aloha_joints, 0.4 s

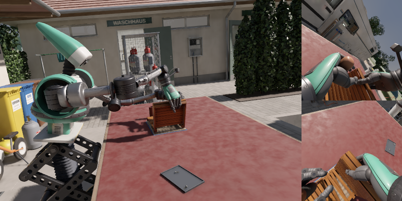R joints 104 11 -86 67 72 -93 124, 633 7 165, 3 44 -90, 41 -83 -39, 0, tips 26 46 124, 19 68 122, 3 52 127, -12 53 120, -28 103 103. L joints 54 26 -26 69 116 -50 15, 668 78 199, -14 -99 -1, -99 14 1, 24, tips 14 -23 125, 21 -63 126, 4 -63 125, -13 -63 121, -27 -65 109. Torso joints 180. Base. Camera 359 -1144 481, 12 97 -22, 99 -14 -9
[0.936, 0.453, -0.447, 1.205, 2.026, -0.866, 0.265, 0.25, 0.014, -0.023, 0.125, 0.021, -0.063, 0.126, 0.004, -0.063, 0.125, -0.013, -0.063, 0.121, -0.027, -0.065, 0.109, 1.821, 0.198, -1.493, 1.167, 1.263, -1.629, 2.172, 0.00, 0.026, 0.046, 0.124, 0.019, 0.068, 0.122, 0.003, 0.052, 0.127, -0.012, 0.053, 0.120, -0.028, 0.103, 0.103, 0.180, 0.000, 0.000, 0.000]

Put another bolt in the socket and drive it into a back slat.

[0.936, 0.453, -0.449, 1.210, 2.024, -0.864, 0.264, 0.10, 0.015, -0.031, 0.124, 0.021, -0.062, 0.125, 0.004, -0.063, 0.125, -0.013, -0.063, 0.121, -0.028, -0.065, 0.109, 1.827, 0.184, -1.503, 1.160, 1.256, -1.638, 2.172, 0.00, 0.022, 0.088, 0.097, 0.020, 0.055, 0.120, 0.005, 0.034, 0.118, -0.012, 0.053, 0.120, -0.028, 0.103, 0.103, 0.180, 0.000, 0.000, 0.000]
